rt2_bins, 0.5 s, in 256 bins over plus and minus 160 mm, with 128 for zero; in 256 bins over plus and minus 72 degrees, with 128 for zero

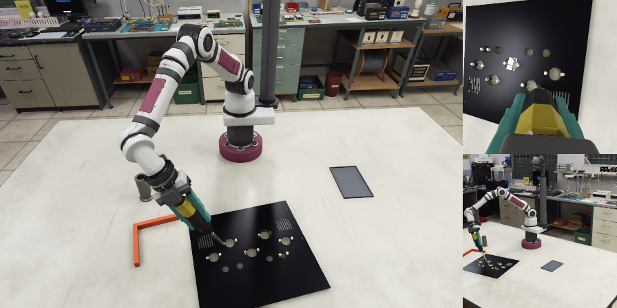R 449 -119 131, 8 43 -90, 20 -89 -41, 33. Camera 883 -28 675, -78 -1 -62, 2 100 -3

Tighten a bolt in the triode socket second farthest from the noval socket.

0 127 136 144 119 126 128 254
